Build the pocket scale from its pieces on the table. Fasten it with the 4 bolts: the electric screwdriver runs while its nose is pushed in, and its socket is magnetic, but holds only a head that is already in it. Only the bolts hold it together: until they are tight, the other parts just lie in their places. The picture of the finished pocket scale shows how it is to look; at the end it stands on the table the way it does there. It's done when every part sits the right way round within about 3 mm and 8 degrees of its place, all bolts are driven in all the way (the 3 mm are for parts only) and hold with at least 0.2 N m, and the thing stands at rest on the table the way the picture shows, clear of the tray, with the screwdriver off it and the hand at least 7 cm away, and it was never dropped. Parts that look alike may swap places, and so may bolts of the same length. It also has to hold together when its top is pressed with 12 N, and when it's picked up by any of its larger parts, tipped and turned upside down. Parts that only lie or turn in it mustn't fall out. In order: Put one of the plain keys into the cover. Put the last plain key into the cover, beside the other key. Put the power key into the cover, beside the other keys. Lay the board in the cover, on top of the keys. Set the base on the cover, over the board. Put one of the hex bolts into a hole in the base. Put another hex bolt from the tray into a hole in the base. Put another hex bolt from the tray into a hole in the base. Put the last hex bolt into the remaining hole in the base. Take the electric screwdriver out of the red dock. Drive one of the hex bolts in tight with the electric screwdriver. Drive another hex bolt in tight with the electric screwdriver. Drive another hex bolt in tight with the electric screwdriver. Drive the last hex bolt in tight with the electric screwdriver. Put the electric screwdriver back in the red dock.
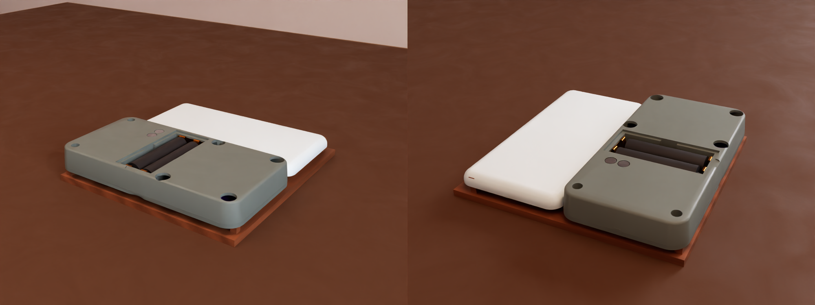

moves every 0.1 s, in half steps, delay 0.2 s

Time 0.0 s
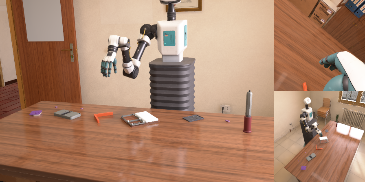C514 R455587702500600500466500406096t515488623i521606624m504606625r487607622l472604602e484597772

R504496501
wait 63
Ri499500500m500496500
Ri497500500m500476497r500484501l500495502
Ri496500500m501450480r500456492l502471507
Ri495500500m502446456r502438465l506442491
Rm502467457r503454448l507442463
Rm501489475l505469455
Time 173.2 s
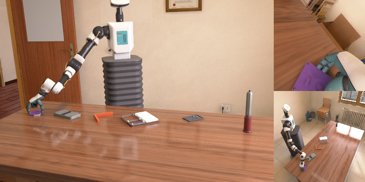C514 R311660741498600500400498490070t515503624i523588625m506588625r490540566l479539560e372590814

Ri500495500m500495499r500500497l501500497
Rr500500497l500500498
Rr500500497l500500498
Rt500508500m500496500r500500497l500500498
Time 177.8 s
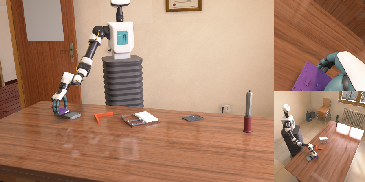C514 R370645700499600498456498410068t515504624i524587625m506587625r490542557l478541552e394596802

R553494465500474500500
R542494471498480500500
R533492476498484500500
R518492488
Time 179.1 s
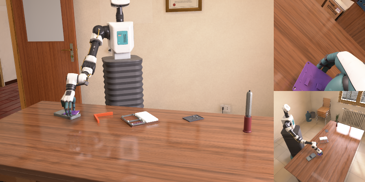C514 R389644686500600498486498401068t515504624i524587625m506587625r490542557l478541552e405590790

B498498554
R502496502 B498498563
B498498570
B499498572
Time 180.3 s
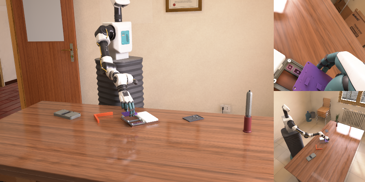C514 R484644672501600498538498408068t515505624i524587625m506587625r490542557l478541552e443591769

hold
hold
Rt500508501i499497500m500496500
hold
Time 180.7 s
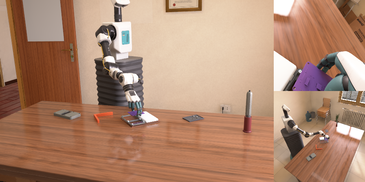C514 R491644673501600498542498409068t515504624i524587625m506587625r490542557l478541552e448591768

hold
hold
hold
hold
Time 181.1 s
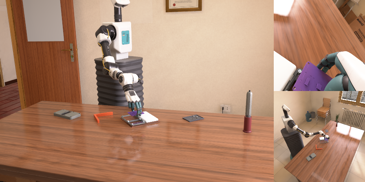C514 R491644673501600498542498409068t515504625i523587625m506587625r490542557l478541552e448591768

hold
Ri500496500
hold
Rt499508500
hold
hold
Rt500508500i500497500
Rt501508500
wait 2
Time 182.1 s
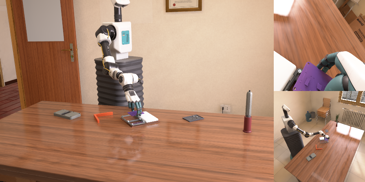C514 R491644673501600498542498409068t514504625i524587625m506587625r490542557l478541552e448591768

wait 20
R500498502
R500510500498500502500
R502522498
R502528500498500502500
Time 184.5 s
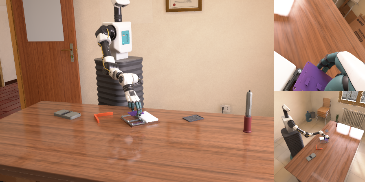C514 R491644673501600498542498409068t515505624i524587625m506587625r490542557l478541552e448590768

R500522500
R498516502498502500500t501508500
R500510502
R499510504
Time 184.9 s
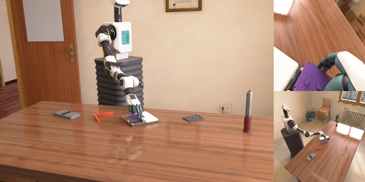C514 R491650672500600497542497409068t515505624i524587625m506587625r490542557l478541552e450589768

R500506502
Rt500508500i500496500
hold
hold
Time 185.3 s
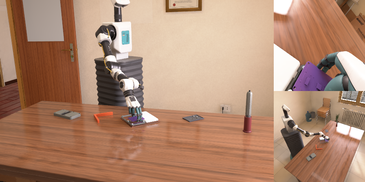C514 R491653672500600496541497409068t516505624i524587625m506587625r490542557l478541552e451589768

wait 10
Rt499508500
hold
hold
Rt500508500
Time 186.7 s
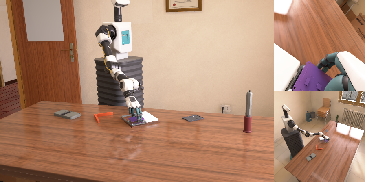C514 R491653672500600496541497409068t515505624i524587625m506587625r490542557l478541552e451589768

Rt501508500
hold
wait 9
R499500504498500500500
R500504502
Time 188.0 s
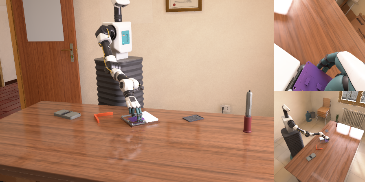C514 R491653672500600496541497409068t515505624i524587625m506587625r490542557l478541552e451589768

R499506504
R499500506498500500500
R497500508
R497498508
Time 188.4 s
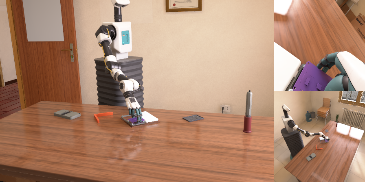C514 R491655672500600495541496409068t515505624i524587625m506587625r490542557l478541552e452589768

hold
hold
hold
hold
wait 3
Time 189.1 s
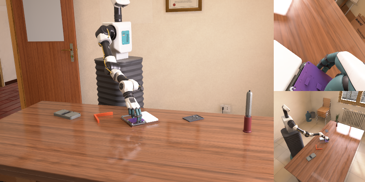C514 R490655672500600495541495409068t515505624i524587625m506587625r490542557l478541552e451590769

R499498504
R499500504
R499500504
R500500502
R500500502
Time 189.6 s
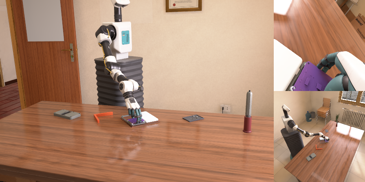C514 R490656672500600495541495409068t515505624i524587625m506587625r490542557l478541552e451590769

R499500504
R499500504
R499502504
R500496502
R499494504
